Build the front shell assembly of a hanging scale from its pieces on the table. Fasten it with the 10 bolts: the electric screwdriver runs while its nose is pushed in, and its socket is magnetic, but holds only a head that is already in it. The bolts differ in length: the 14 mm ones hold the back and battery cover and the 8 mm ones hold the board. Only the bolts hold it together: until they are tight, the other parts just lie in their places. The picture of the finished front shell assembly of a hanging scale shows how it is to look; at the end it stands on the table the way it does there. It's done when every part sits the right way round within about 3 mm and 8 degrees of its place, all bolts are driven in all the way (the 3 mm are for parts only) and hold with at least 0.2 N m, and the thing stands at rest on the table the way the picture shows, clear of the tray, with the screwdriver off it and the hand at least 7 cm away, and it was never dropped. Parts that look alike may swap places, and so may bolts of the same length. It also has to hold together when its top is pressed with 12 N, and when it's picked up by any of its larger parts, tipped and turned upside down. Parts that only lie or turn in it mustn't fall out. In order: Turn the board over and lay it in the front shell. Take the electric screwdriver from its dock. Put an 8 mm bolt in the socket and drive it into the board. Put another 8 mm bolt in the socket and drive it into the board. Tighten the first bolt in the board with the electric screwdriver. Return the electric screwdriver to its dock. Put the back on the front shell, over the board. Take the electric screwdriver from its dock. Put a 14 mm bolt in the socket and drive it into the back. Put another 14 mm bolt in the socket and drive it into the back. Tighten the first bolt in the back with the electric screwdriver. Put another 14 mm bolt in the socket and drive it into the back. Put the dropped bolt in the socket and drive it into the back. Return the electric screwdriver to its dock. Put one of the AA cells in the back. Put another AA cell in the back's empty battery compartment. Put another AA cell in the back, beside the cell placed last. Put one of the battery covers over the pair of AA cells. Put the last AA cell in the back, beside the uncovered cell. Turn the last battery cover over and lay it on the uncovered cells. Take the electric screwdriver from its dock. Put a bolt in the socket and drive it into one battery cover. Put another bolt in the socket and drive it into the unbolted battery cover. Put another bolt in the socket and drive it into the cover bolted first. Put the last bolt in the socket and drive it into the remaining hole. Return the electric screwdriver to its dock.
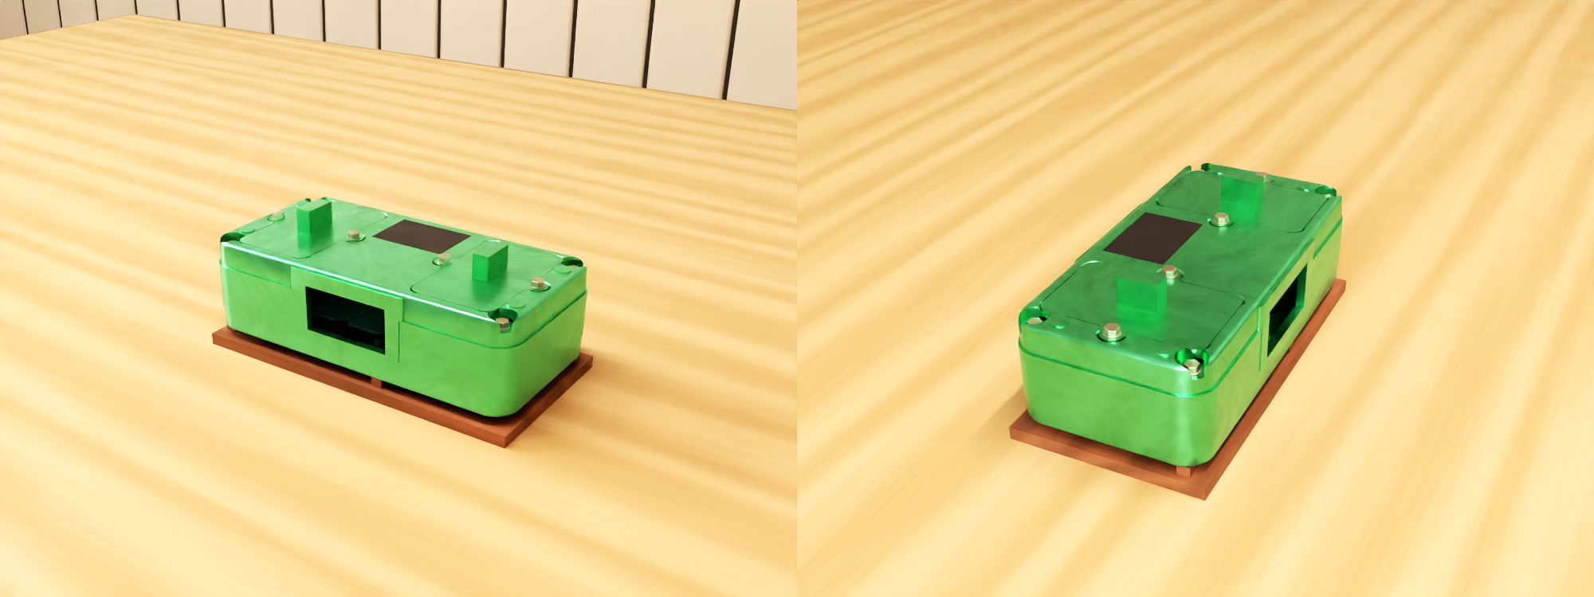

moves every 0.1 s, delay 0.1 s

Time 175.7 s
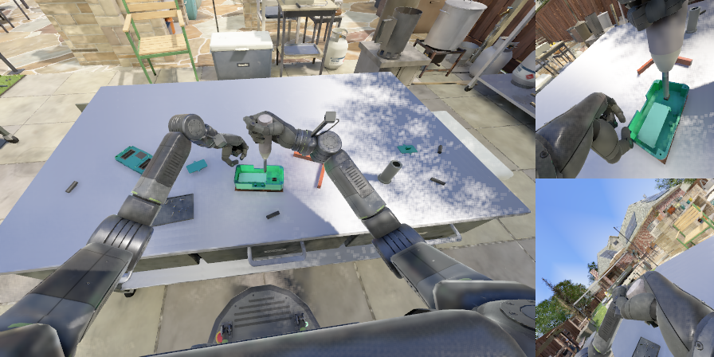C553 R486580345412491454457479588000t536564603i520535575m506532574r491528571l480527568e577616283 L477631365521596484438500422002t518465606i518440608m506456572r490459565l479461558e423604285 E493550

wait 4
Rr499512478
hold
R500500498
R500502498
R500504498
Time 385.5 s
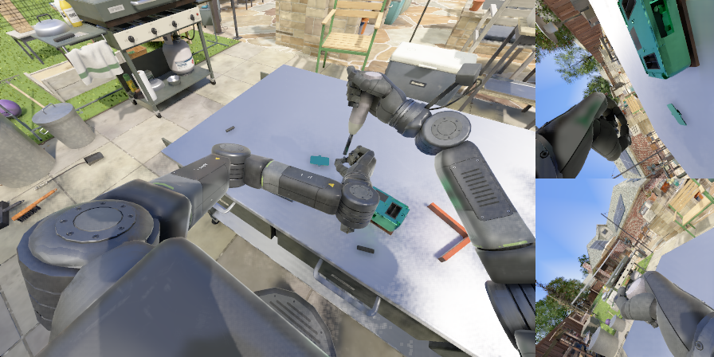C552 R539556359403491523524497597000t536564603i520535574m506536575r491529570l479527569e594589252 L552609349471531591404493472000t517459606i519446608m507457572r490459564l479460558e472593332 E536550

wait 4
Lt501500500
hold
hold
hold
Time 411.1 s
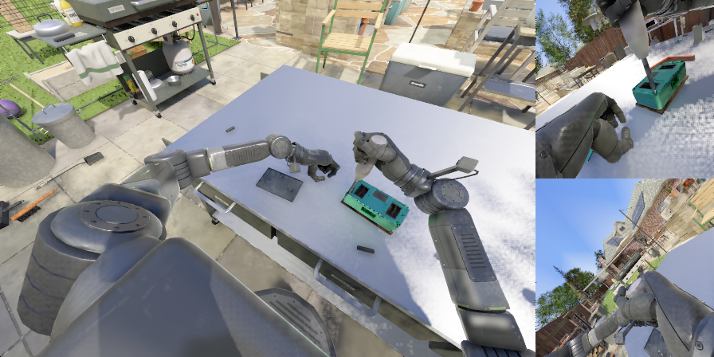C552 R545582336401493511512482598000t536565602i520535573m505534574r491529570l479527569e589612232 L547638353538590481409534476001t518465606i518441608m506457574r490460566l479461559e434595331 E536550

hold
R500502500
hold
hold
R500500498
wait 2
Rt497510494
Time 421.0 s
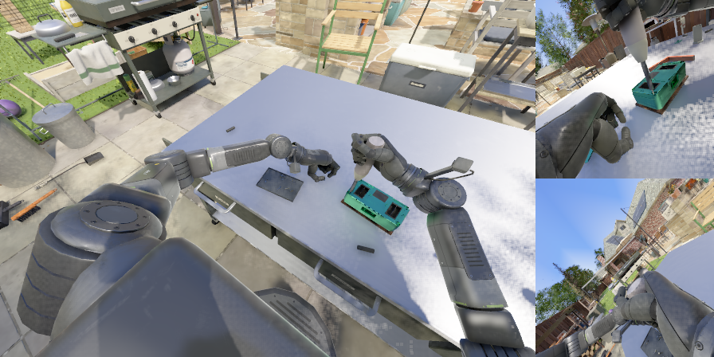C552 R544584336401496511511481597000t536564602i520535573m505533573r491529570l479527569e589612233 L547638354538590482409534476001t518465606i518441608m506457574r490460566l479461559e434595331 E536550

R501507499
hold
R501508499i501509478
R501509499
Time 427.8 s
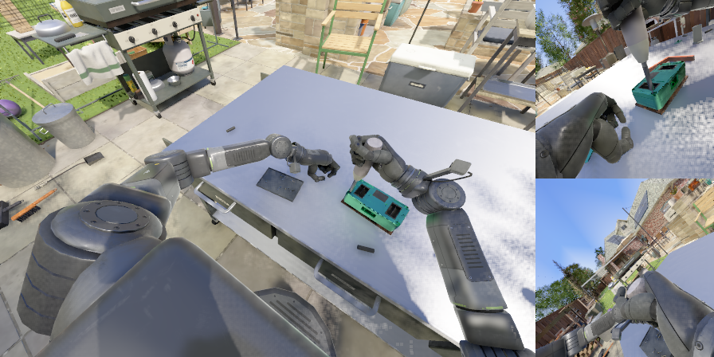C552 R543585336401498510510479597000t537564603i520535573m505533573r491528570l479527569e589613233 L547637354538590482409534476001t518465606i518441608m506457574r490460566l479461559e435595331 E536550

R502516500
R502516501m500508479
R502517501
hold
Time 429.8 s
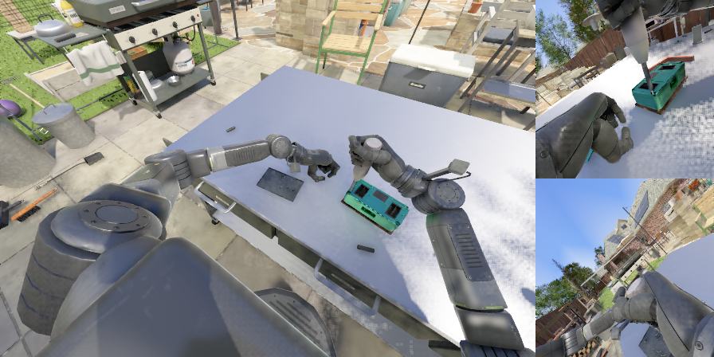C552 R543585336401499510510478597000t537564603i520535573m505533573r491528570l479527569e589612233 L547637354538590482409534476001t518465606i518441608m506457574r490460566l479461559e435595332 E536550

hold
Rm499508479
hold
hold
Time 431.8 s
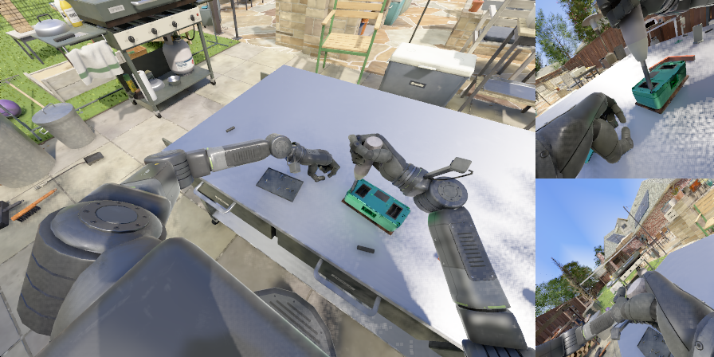C552 R543585335401501510510478597000t536563603i520535573m505533573r491528570l479527569e589612233 L547638354538590481409534476001t518465606i518441608m506457574r490460566l479461559e434595331 E536550

R501499499r498512480
R501499499m500508479
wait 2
R500500498500500501500
hold
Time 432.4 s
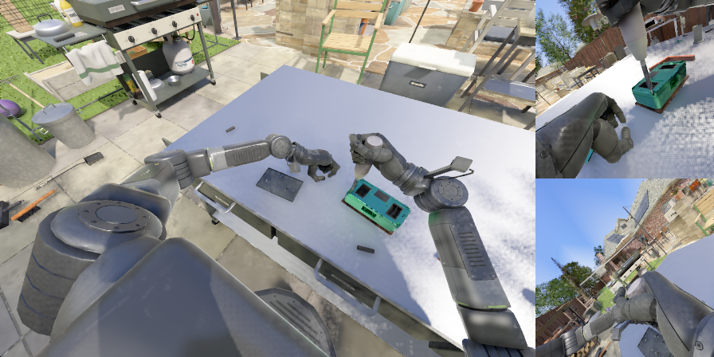C552 R543584336401501510510478597000t536563603i520535573m506533573r491528570l479527569e589612233 L547638353538590481409534476001t518465606i518441608m506457574r490460566l479461559e434595331 E536550

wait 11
Rm499508480
hold
Rr499512480
hold
hold
Rl499514478
hold
hold
hold
R499500499
R499500498
R498500498
R498501497l498513477
R497501497
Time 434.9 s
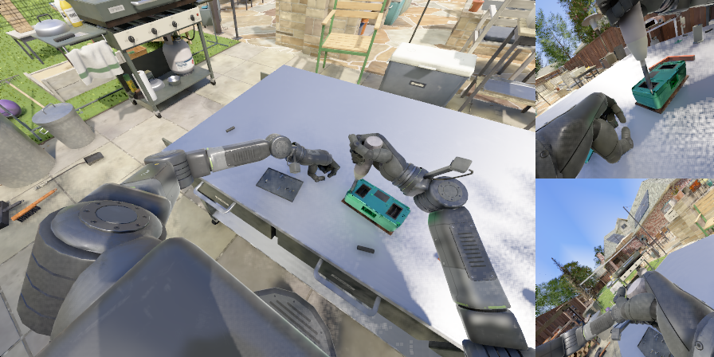C552 R543584335401501510510478597000t536563603i520535573m505533573r492528570l479527569e589612233 L547638354538590481409534476001t518465606i518441608m506457574r490460566l479461559e434595331 E536550

hold
R500498499500500500500
R501498499500500501500
hold
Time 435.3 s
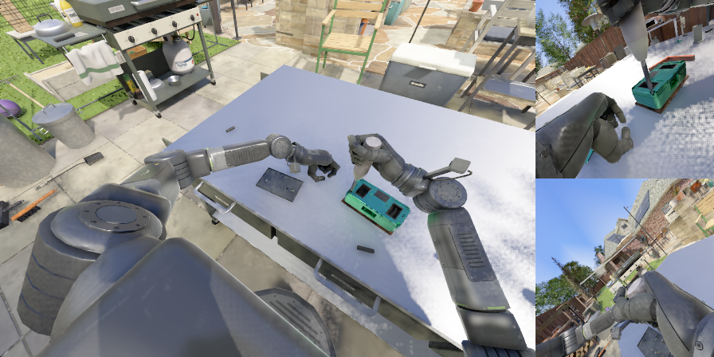C552 R542584335401502510509477597000t536563603i520535573m505533573r492528570l479527569e589612232 L547638353538590481409534476001t518465606i518441608m506457574r490460566l479461559e434595331 E536550

Rr498512480
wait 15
Rm500508480
hold
Rl499513477
hold
R500499499499500502500
R498499498
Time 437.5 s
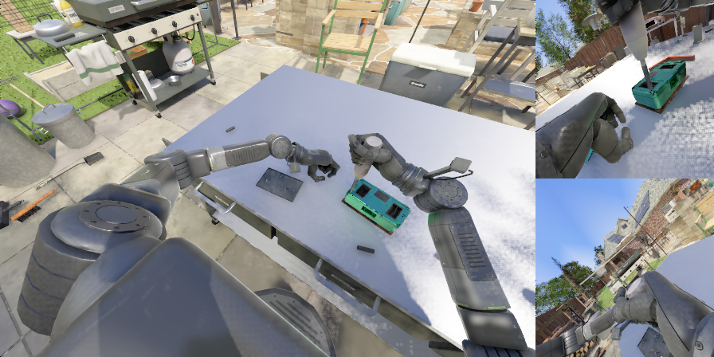C552 R542584335401501510510478597000t536563603i520535573m506533573r491528570l479527569e589612232 L547638353538590481409534476001t518465606i518441608m506457574r490460566l479461559e434595331 E536550

R497498497
R497498497
R499497498
R499496498
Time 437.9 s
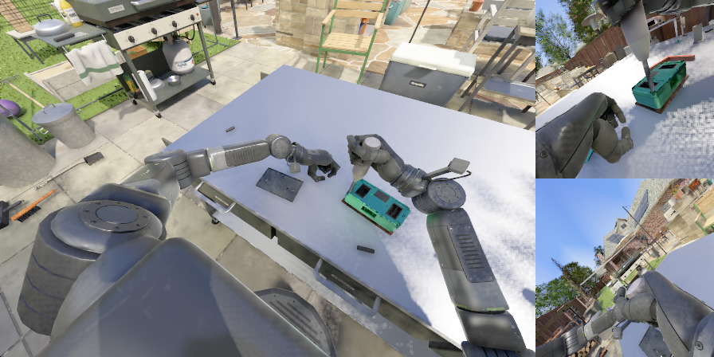C552 R541584335401500510510479597000t536563603i520535573m506533573r491528570l479527569e589612232 L547638353538590481409534476001t518465606i518441608m506457574r490460566l479461559e434595330 E536550

hold
R500498497
Rm499508480
R501499498
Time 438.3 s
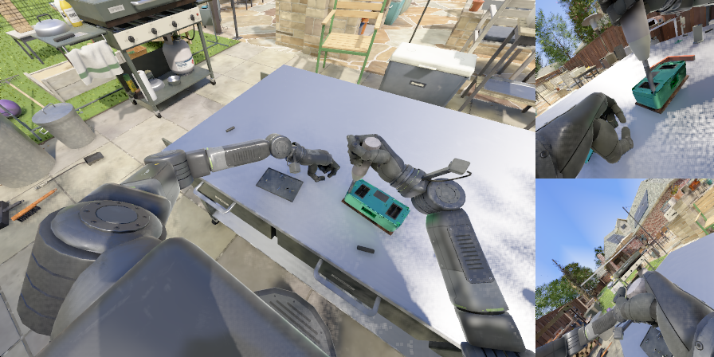C552 R541584334401499510510479597000t536563603i520535573m506533573r491528570l479527569e589612232 L547638353538590481409534476001t518465606i518441608m506457574r490460566l479461559e434595330 E536550

R501499499
hold
R501499500
R500499500t498510493
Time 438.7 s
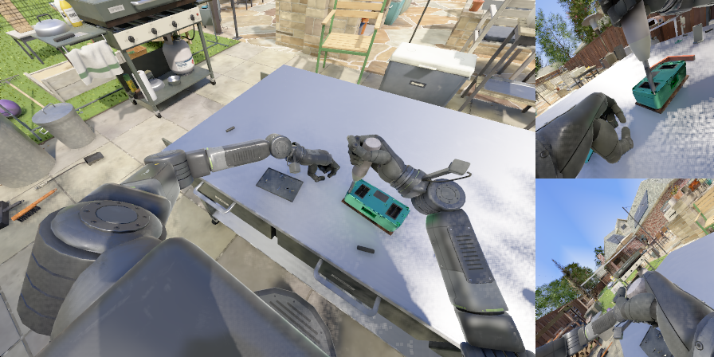C552 R542584334401499510510479597000t536563603i520535573m505533573r491528570l479527569e588613231 L547638353538590481409534476001t518465606i518441608m506457574r490460566l479461559e434595330 E536550

R499499500
R498499499
Rt498510494
R499499497
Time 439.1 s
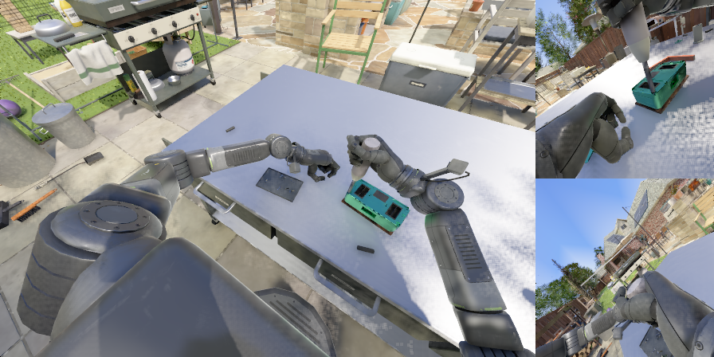C552 R541585335401499510510479597000t537564602i520535573m505533573r491528570l479527569e588613232 L547638353538590481409534476001t518465606i518441608m506457574r490460566l479461559e434595330 E536550

R500499497
hold
R501499499l498513477
hold
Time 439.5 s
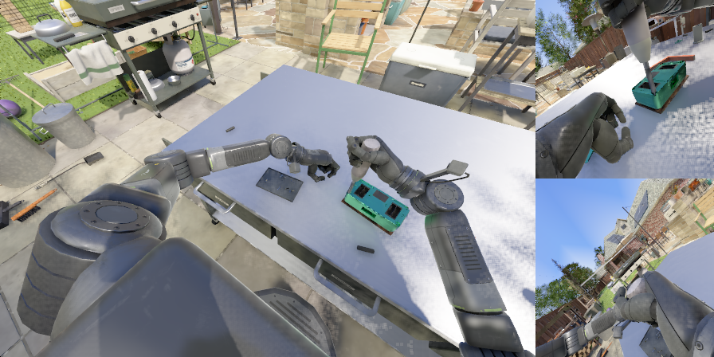C552 R541585335401499510510479597000t537564603i520535573m505533573r491528570l479527569e588613231 L547638353538590481409534476001t518465606i518441608m506457574r490460566l479461559e434595330 E536550

Rr499512480
Rt497510494
hold
Re467517506
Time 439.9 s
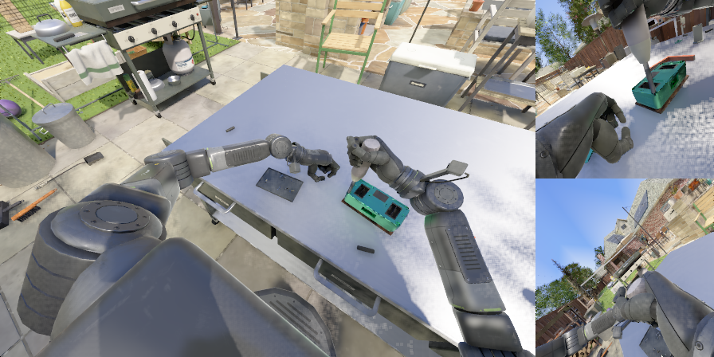C552 R541585335401499510510479597000t537564603i520535573m505533573r491528570l479527569e588613232 L547638353538590481409534476001t518465606i518441608m506457574r490460566l479461559e434595330 E536550

Rm500508480l499513477
hold
hold
R502498498
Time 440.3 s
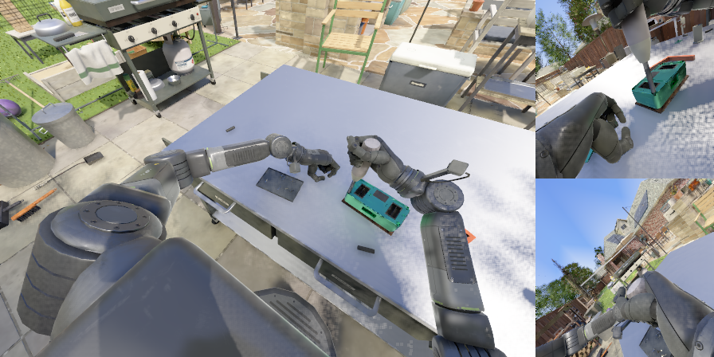C552 R541585335401499510510479597000t536564603i520535573m506533573r492528570l479527569e580617233 L547638353538590481409534476001t518465606i518441608m506457574r490460566l479461559e434595330 E536550

hold
R502499499
R501500500
R501500500
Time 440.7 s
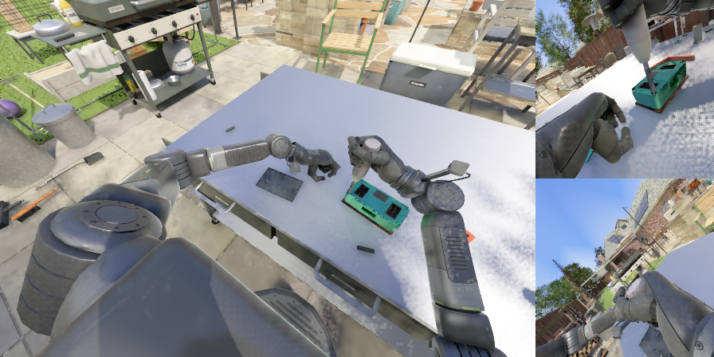C552 R542585335401499510510479597000t536564603i520535573m506533573r492528570l479527569e579617233 L547638353538590481409534476001t518465606i518441608m506457574r490460566l479461559e434595330 E536550

R501499499
R501500499
Rm499508480
R500498499
R501498498
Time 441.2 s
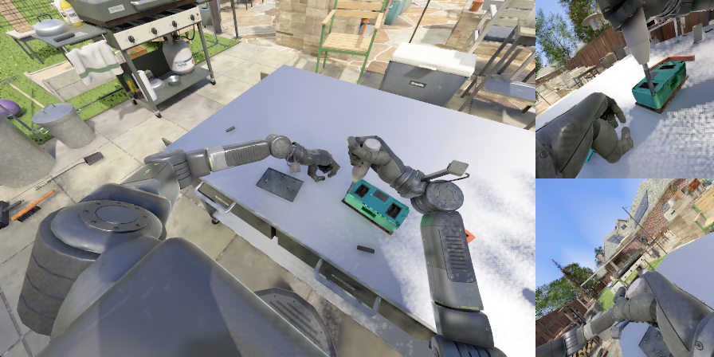C552 R542585335401499510510479597000t536564603i520535573m505533573r492528570l479527569e579617233 L547638353538590481409534476001t518465606i518441608m506457574r490460566l479461559e434595331 E536550

R501498498r498512481
hold
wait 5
R501498499
R502499499
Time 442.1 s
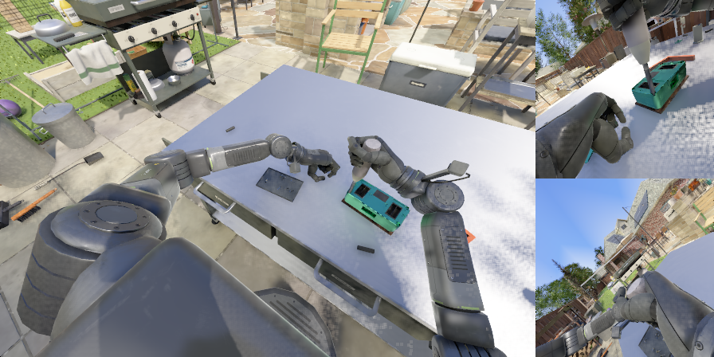C552 R542585335401499510510479597000t536564603i520535573m505533573r491528570l479527569e579617233 L547638353538590481409534476001t518465606i518441608m506457574r490460566l479461559e434595330 E536550

R501499500
Rr499512480
R500499499
R500499498
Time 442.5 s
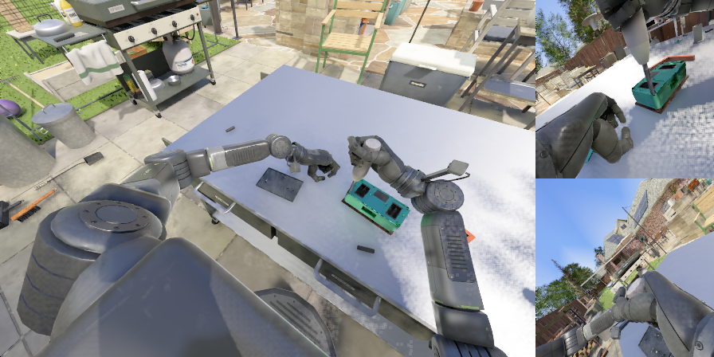C552 R542586335401499510510479597000t536564603i520535573m505533573r491528570l479527569e579617234 L547638353538590481409534476001t518465606i518441608m506457574r490460566l479461559e434595331 E536550

hold
R500499497m500508480
R501499498
hold
hold
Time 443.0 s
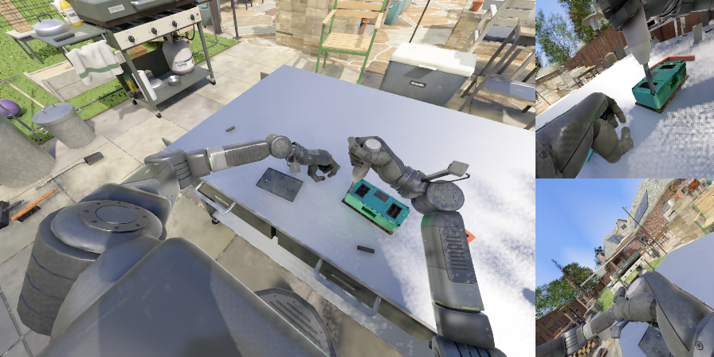C552 R542586335401499510510479597000t536564603i520535573m506533573r492528570l479527569e580617233 L547638353538590481409534476001t518465606i518441608m506457574r490460566l479461559e434595331 E536550

R501499499
hold
Rr498511480
hold
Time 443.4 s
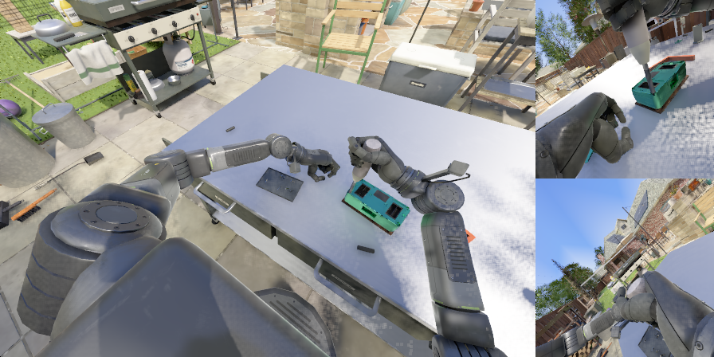C552 R542586335401499510510479597000t536564603i520535573m506533573r492528570l479527569e580617233 L547638353538590481409534476001t518465606i518441608m506457574r490460566l479461559e434595331 E536550

hold
Rm499508480
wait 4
Re483506504
hold
Rl498513477
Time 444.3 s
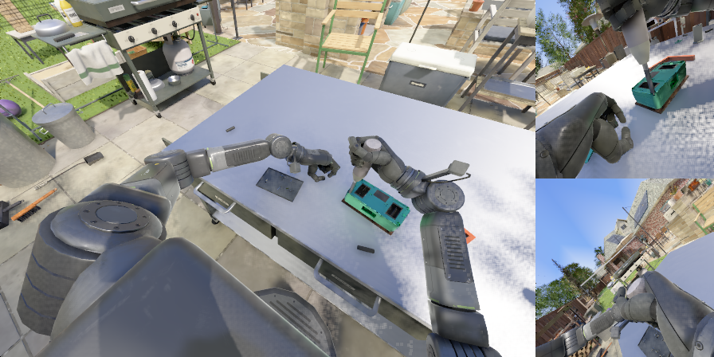C552 R543586335401499511511479597000t536564603i520535573m505533573r491528570l479527569e578618234 L547638353538591481409534476001t518465606i518441608m506457574r490460566l479461559e434595331 E536550

hold
hold
hold
hold
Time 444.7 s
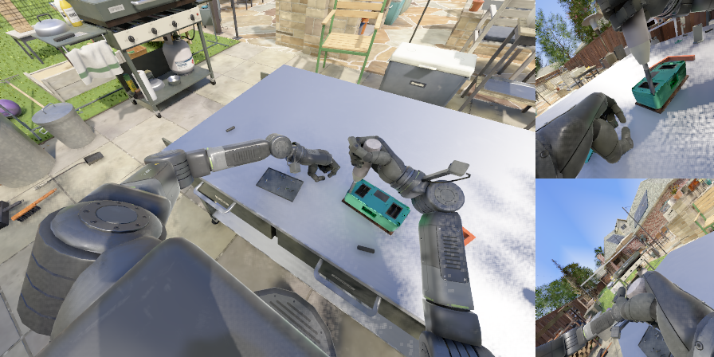C552 R543586335401499510510479597000t536564603i520535573m505533573r491528570l479527569e575619234 L547638353538590481409534476001t518465606i518441608m506457574r490460566l479461559e434595331 E536550

hold
Rl499513477
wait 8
R501498499
Rm500508480
hold
R500498499
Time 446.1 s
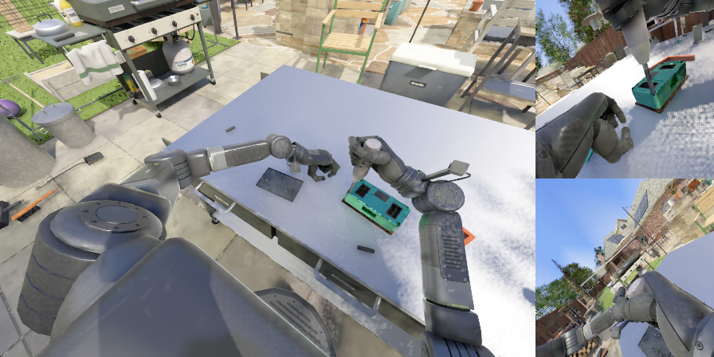C552 R543586335401499510510479597000t536564603i520535573m506533573r491528570l479527569e575619235 L547638353538590481409534476001t518465606i518441608m506457574r490460566l479461559e434595331 E536550

R500498498
hold
hold
R501498498
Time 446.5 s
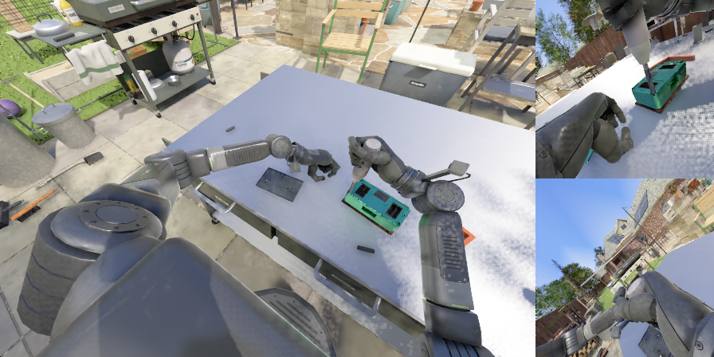C552 R542586335401499510510479597000t536564603i520535573m506533573r491528570l479527569e575619234 L547638353538590481409534476001t518465606i518441608m506457574r490460566l479461559e434595331 E536550

R502498498r499512479
hold
R501499499
R500499500
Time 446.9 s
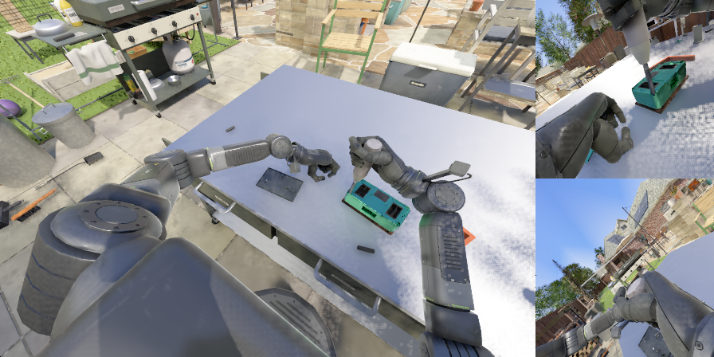C552 R543585335401499510510479597000t536564603i520535573m506533573r491528570l479527569e575619234 L547638353538590481409534476001t518465606i518441608m506457574r490460566l479461559e434595331 E536550

hold
hold
Rm499508480
R500499498
hold
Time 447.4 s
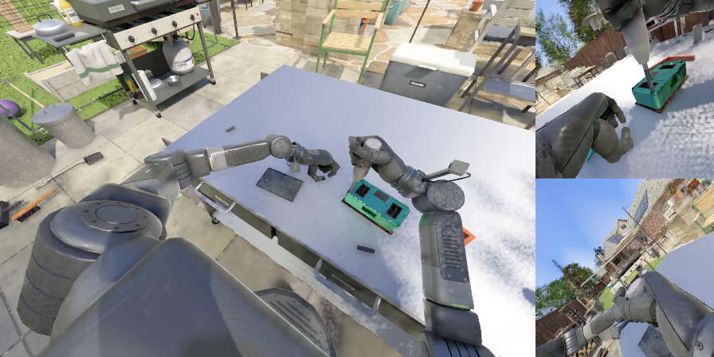C552 R543586335401499510510479597000t536564603i520535573m505533573r492528570l479527569e575619235 L547638353538590481409534476001t518465606i518441608m506457574r490460566l479461559e434595331 E536550

hold
hold
hold
Re489502503
hold
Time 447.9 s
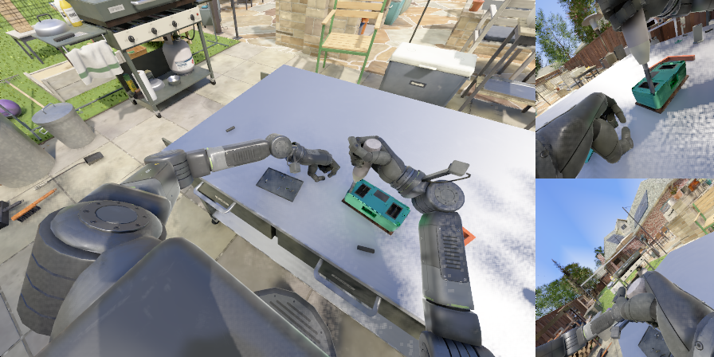C552 R543586335401499510510479597000t536564603i520535573m505533573r492528570l479527569e575619235 L547638353538590481409534476001t518465606i518441608m506457574r490460566l479461559e434595331 E536550

hold
hold
hold
hold
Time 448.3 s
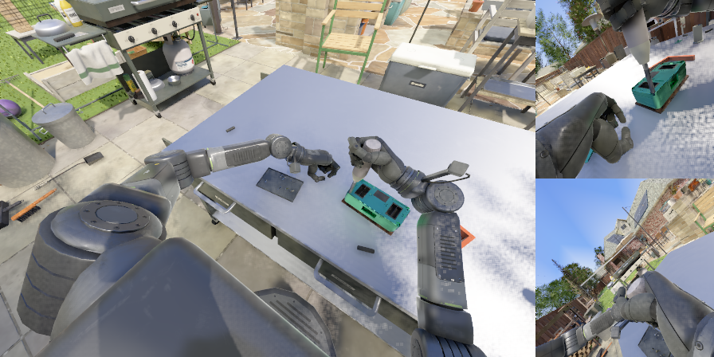C552 R543586335401499510510479597000t536564603i520535573m505533573r492528570l479527569e572620235 L547638353538590481409534476001t518465606i518441608m506457574r490460566l479461559e434595331 E536550

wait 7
Rr498511480
Rl498513476
hold
hold
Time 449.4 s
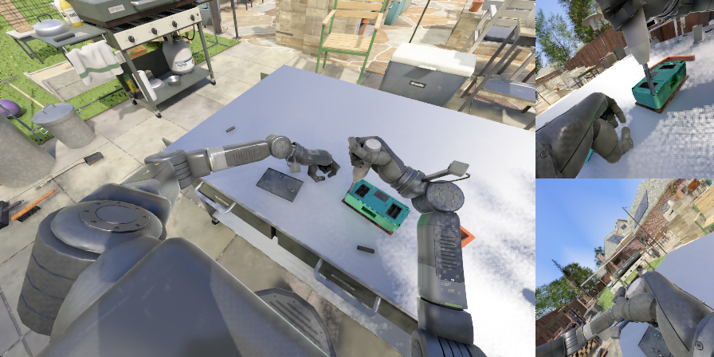C552 R543586335401499510510479597000t536564603i520535573m505533573r491528570l479527569e572619235 L547638353538590481409534476001t518465606i518441608m506457574r490460566l479461559e434595331 E536550

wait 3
R500498499
hold
R501498498l499513477
hold
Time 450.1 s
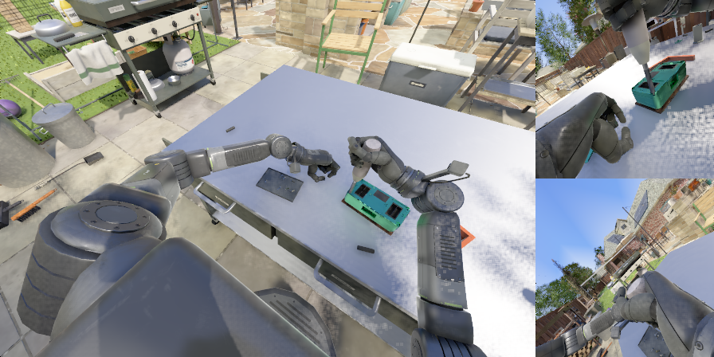C552 R543586335401499510510479597000t536564603i520535573m505533573r491528570l479527569e572619235 L547638353538590481409534476001t518465606i518441608m506457574r490460566l479461559e434595331 E536550

R502498498
hold
R501499500
hold
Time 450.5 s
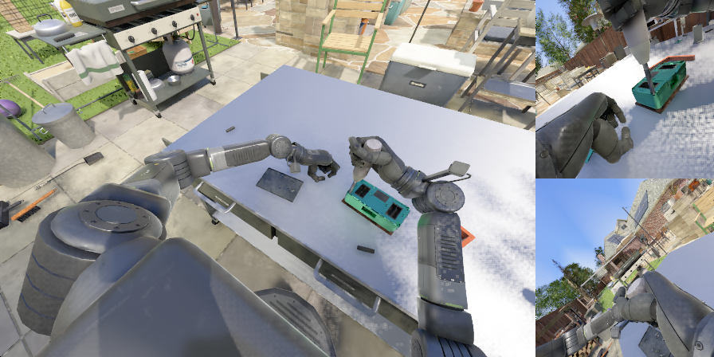C552 R543586335401499510510479597000t536564603i520535573m505533573r491528570l479527569e572620235 L547638353538590481409534476001t518465606i518441608m506457574r490460566l479461559e434595331 E536550

hold
R500499499
Rm500508480
hold
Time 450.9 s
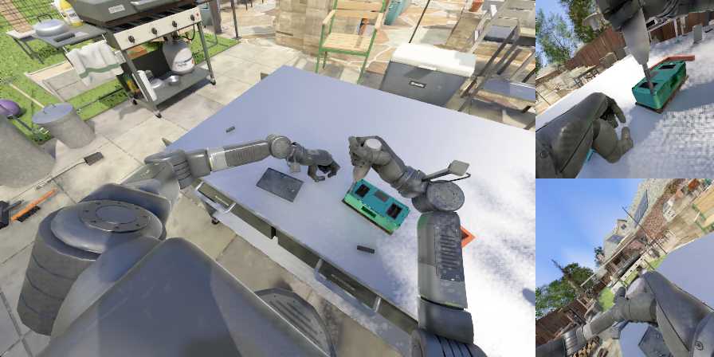C552 R543586335401499510510479597000t536564603i520535573m505533573r491528570l479527569e572619236 L547638353538590481409534476001t518465606i518441608m506457574r490460566l479461559e434595331 E536550

hold
hold
R501498498
hold
hold
